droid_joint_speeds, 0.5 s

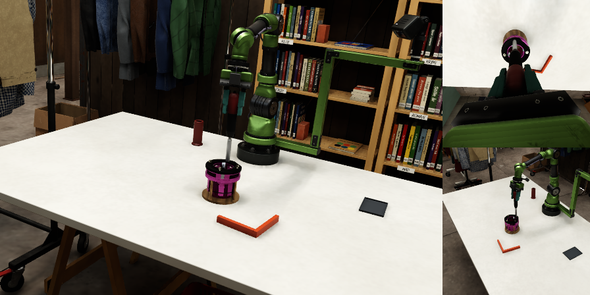R joints 10 0 14 102 -20 79 -35, 380 39 275, 19 6 -98, -28 96 0, 35. Camera 1676 620 633, -86 -40 -32, -45 89 9

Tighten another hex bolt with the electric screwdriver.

[-0.02, 0.06, 0.00, -0.31, -0.14, 0.32, -0.08, 1.00]
